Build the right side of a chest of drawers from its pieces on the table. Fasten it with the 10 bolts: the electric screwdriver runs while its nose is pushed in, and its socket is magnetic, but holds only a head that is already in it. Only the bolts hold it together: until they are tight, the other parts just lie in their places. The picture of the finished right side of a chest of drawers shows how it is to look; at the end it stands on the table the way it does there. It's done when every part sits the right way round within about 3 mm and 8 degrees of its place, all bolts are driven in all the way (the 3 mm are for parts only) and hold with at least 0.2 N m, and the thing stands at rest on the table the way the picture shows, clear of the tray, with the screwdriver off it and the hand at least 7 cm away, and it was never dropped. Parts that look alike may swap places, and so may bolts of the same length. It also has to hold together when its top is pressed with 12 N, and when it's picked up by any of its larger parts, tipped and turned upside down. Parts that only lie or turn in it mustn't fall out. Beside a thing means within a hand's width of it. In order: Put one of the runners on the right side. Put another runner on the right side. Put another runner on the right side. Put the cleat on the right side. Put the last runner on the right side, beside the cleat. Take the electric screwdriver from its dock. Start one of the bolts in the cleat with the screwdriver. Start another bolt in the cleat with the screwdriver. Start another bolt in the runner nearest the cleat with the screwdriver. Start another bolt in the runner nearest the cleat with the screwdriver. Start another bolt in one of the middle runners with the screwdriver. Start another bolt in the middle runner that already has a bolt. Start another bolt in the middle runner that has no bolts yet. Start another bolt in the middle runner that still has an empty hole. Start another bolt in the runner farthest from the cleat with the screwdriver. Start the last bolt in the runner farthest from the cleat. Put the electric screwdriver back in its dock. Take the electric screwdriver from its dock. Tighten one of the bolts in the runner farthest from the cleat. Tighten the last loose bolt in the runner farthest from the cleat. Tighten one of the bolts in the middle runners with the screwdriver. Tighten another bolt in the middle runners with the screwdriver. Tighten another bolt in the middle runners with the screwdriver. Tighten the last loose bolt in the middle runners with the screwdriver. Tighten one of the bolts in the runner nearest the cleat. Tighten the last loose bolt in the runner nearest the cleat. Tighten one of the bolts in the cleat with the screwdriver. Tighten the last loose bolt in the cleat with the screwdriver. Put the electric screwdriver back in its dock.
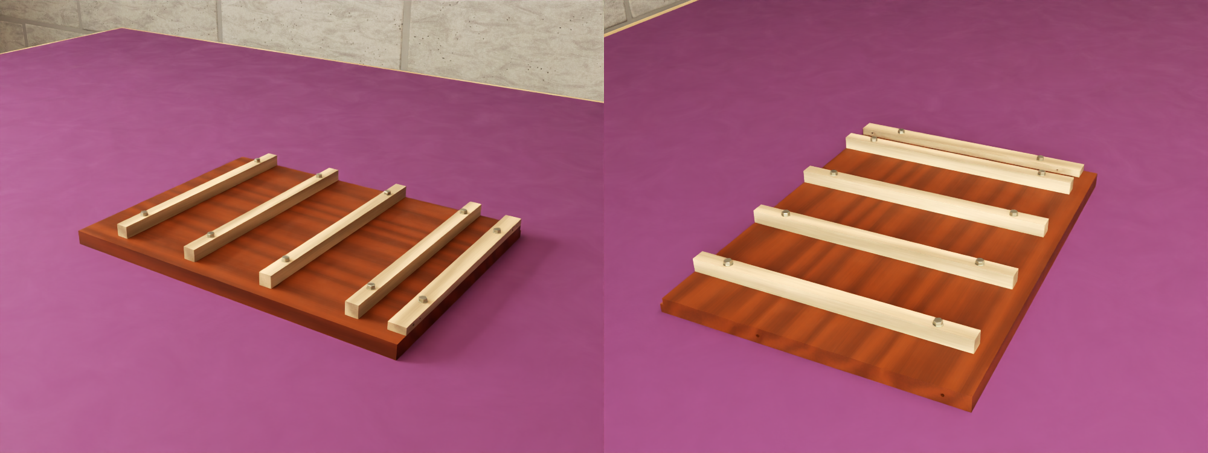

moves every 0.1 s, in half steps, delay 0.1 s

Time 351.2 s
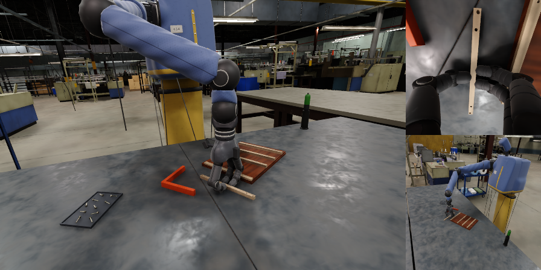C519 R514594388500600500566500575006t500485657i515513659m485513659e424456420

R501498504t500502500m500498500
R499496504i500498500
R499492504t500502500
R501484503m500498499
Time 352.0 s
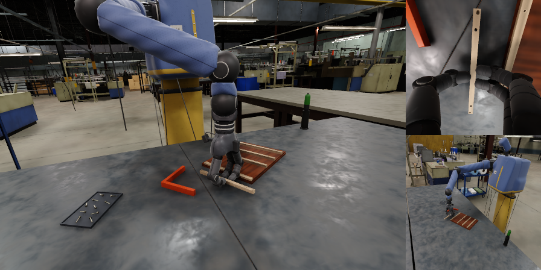C519 R514586390500600500566500575007t500484659i515513660m485513660e422451419

R525454566
R531468579503502499500
R531482579e513500500
R528498576
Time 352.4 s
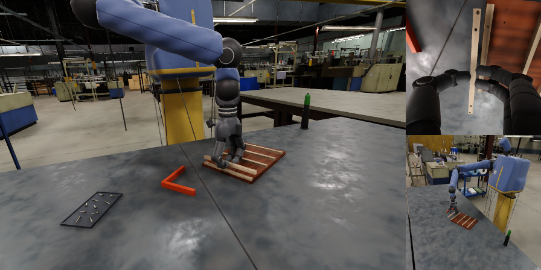C519 R519579403500600500567500574007t500484659i515513660m485513660e421449418

R523510566502502501500m500498499
R516522550
R512528536
R507530522
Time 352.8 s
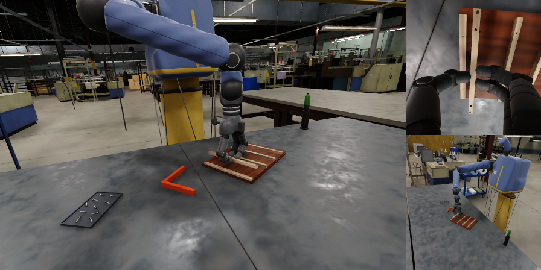C519 R523583415500600501568499573007t500484659i515513660m485513660e425453419

R505526510
R501518503
R501510504
R499502502
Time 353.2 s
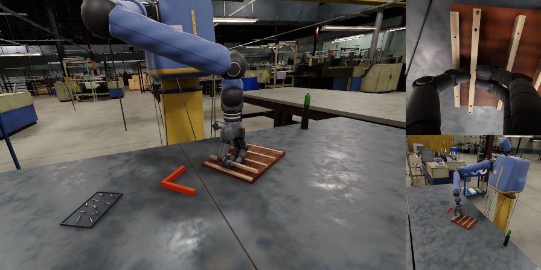C519 R524588416500600501568499574007t500484659i515513660m485513660e426456420

hold
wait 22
R501500503
R501502503
R501504503497500501500
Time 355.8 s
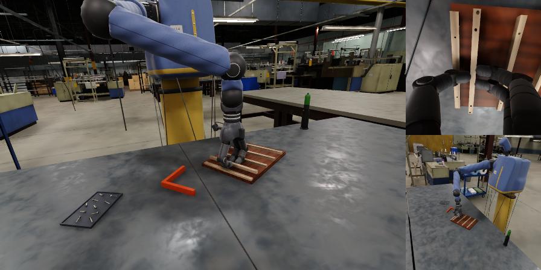C519 R523588416500600501568499574007t500484659i515513660m485513660e426456420

R501504503
R501504503497500501500
R501502503497500501500
R501502503497500501500
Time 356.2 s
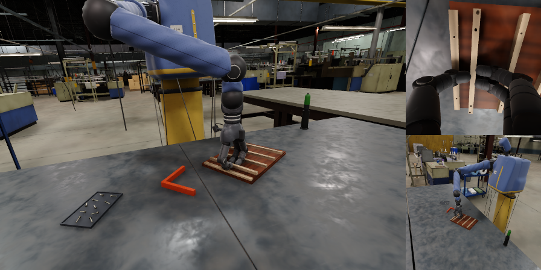C519 R524590416499600500568500574007t500484659i515513660m485513660e426457420

R501504503
hold
hold
R500496500m500497499
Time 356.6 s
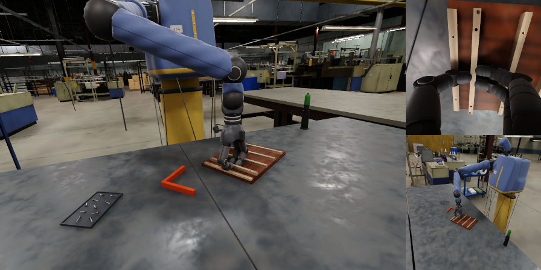C519 R524590417499600499568501574005t500486658i515513660m485513659e427458420

hold
Rt500501500m500498500
R501498503t500502499
hold
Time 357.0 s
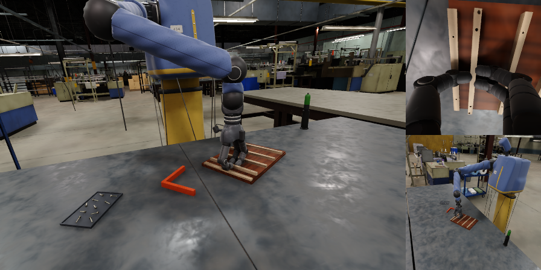C519 R524590416499600499568501574004t500486658i515512659m485512659e427457420

Ri500498499
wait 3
Rm500498499
hold
Ri500498500
hold
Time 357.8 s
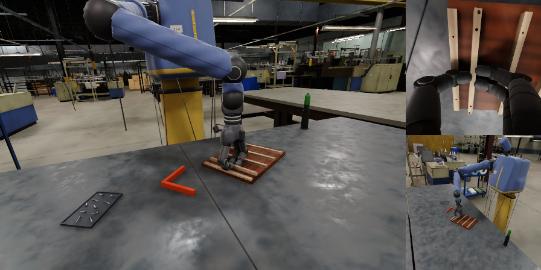C519 R524590416499600499568501574003t500486657i515512659m485512660e427457420

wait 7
Ri500498499
hold
hold
hold
hold
R501496503503498499500
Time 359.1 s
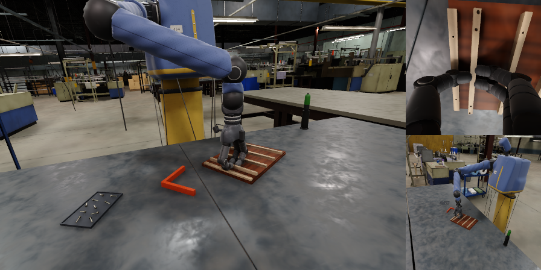C519 R524590416499600499568501574003t500486658i515511660m485512660e427457420

R502492501504496495500
R500492500504498495500
R499494502503498497500
hold
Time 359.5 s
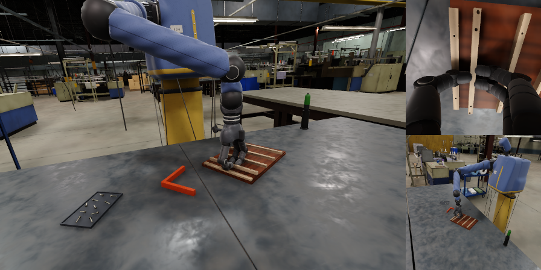C519 R524590416501600501567498575003t500486658i515511660m485512660e425457420

hold
hold
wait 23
R501500503500502500500
hold
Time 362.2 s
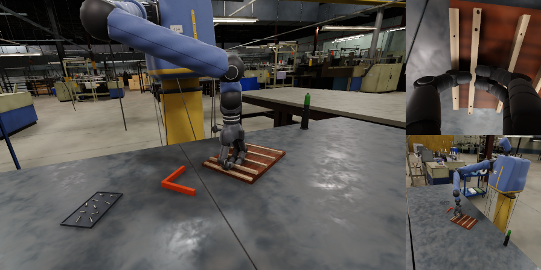C519 R524589416502600502566497575003t500486658i515511660m485512660e424457420

R501502503499502502500
R501502503499502502500
R501504503
Rt500502500
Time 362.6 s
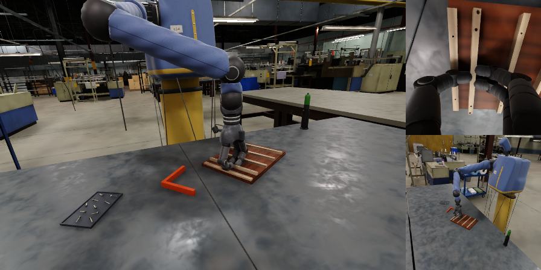C519 R524590417501600502567498574004t500486657i515512660m485512660e425458420

hold
R499498502
hold
hold
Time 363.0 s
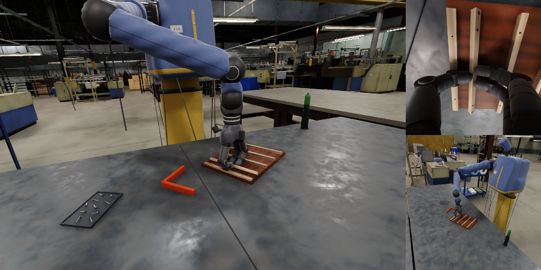C519 R524590417501600502567498574002t500487658i515511659m485511659e425458420

Rm500498500
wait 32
Ri500499500
Rt500501500m500499500
Rt500499500i500501500m500501500
Rt500497500i500503500m500503500
Rt500496500i500504500m500504500
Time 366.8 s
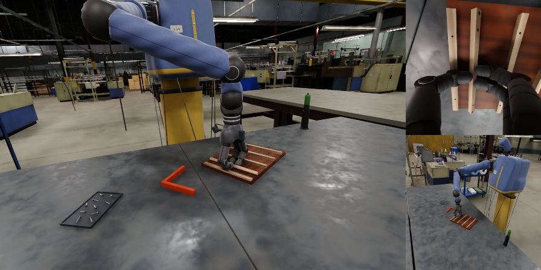C519 R524590417501600502567498574002t500487658i515511659m485511659e425458420

Rt500494500i500506500m500506500
Rt500495501i500505501m500505501
Ri500504501
Rt500497502
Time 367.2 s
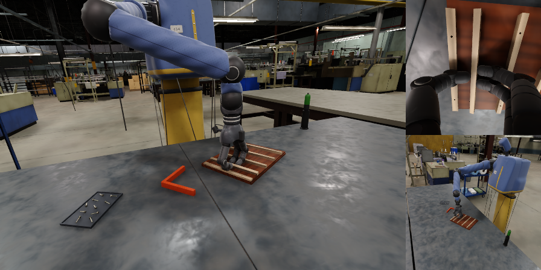C519 R524590417501600502567498574013t500482657i515517659m485517659e425458420

Rm500501500
Rt500497501
Rt500498501
R499496502t500498501
R499494502
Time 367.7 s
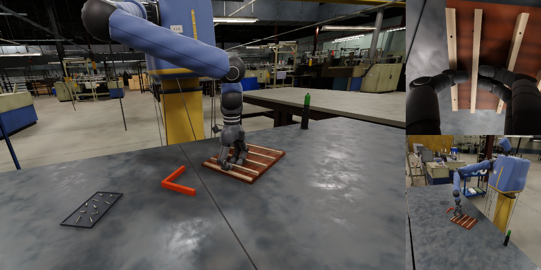C519 R524590417501600502567498574017t500480658i515519660m485519660e425458420

R501492503
R501494503
Rt500501500
hold
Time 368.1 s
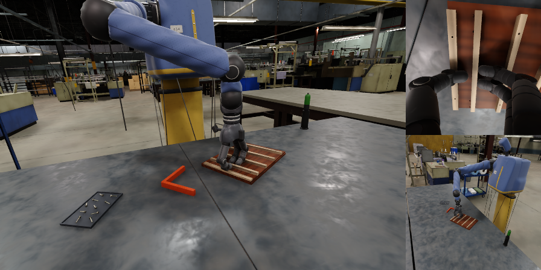C519 R523589417501600502567498574018t500478659i515519660m485519660e425458420

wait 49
Rt500497499i500504500m500503500
R501490503m500504500
R501484503m500503500
R501480504497498501500t500499500
R502484507497496503500
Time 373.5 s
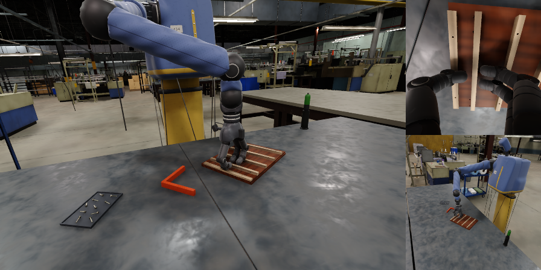C519 R524588417501600502567498574023t500476658i515522660m485522660e425457420

R504494508
R502506505
R501508503
hold
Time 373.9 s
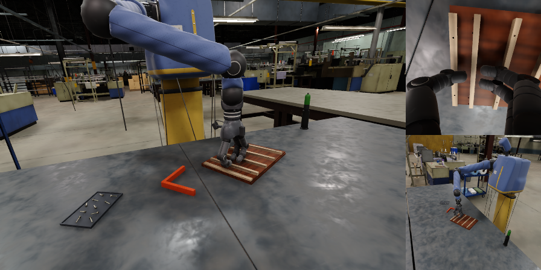C519 R524587417500600501566500575024t500476658i515522660m485522660e426456420

R501498503
hold
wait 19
R501502503
R503504503
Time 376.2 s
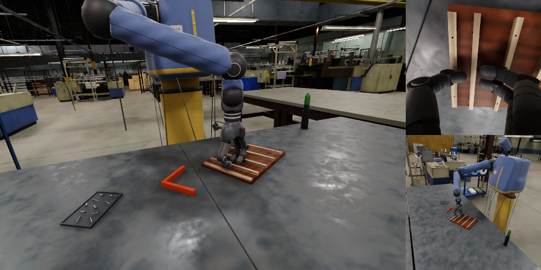C519 R524588417500600501566500575024t500476658i515522660m485522660e426456420

R503506503
R501506503
R499506502
R499504502
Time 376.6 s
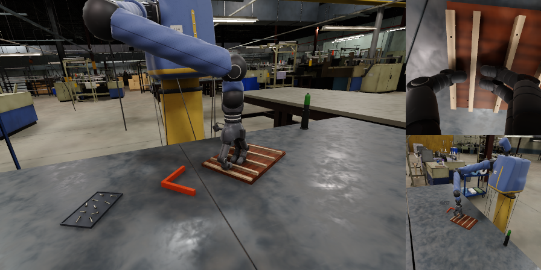C519 R524590417500600501566500575024t500476658i515522660m485522660e426458420

hold
R501496503
hold
hold
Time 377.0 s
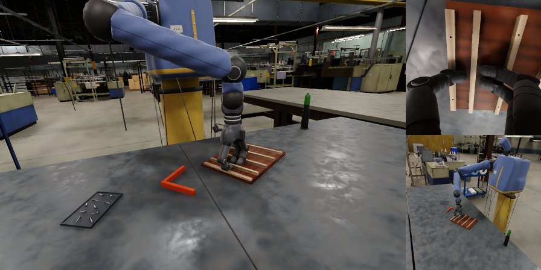C519 R524590417500600501566500575024t500476658i515522660m485522660e426458420

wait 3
R501500503
R501504503
R501504503t500505500i500495500m500495500
hold
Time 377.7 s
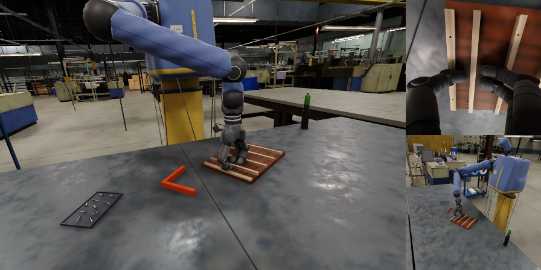C519 R524590417500600500566500575024t500476658i515522660m485522660e427458420

Rt500504501i500495500m500495500
Rt500503501i500495500m500495500
Ri500495500m500496500
Rt500503501m500497500
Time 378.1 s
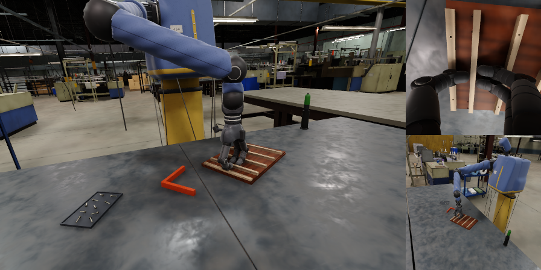C519 R524590417500600500566500575012t500482658i515516660m485516660e427458420

R501502504500500500500t500500499i500499500m500499500
Rt500504498i500496498m500496498
Rt500507495i500493496m500493496
Rt500509495i500492496m500492496
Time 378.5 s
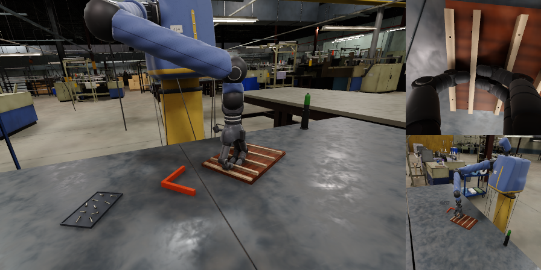C519 R524591418499600500566500575007t500484657i515513660m485513659e427458421

Rt500507497m500494498
Rt500506498i500495498
Rt500505499m500496499
Rt500503499i500497499m500497499
Rt500502499i500498499m500498499
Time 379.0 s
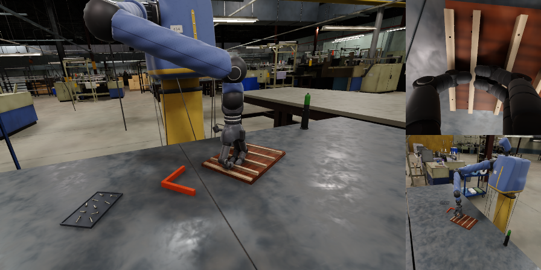C519 R524590418500600500566500575003t500486657i515511659m485511659e427458421

Rt500501500i500499500m500499500
Rt500499500
Ri500500501m500500501
hold
Rt500500501
Ri500501500m500501500
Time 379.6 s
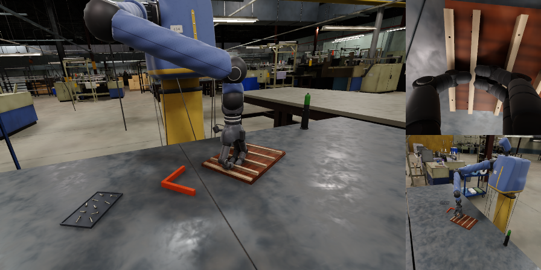C519 R524590418499600500566500575006t500484657i515512660m485512660e427458421

hold
hold
hold
Ri500498499m500498499
